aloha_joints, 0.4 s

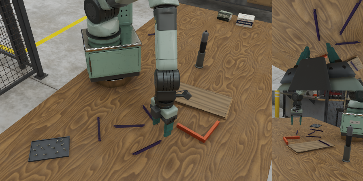R joints -31 53 -22 99 32 34 62, 483 104 100, 0 0 -100, -95 -31 0, 59. Camera 1068 -148 809, -74 19 -65, 24 97 1
[-0.540, 0.921, -0.378, 1.736, 0.559, 0.592, 1.082, 0.63]

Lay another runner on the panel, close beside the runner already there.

[-0.542, 0.978, -0.338, 1.752, 0.598, 0.515, 1.086, 0.27]
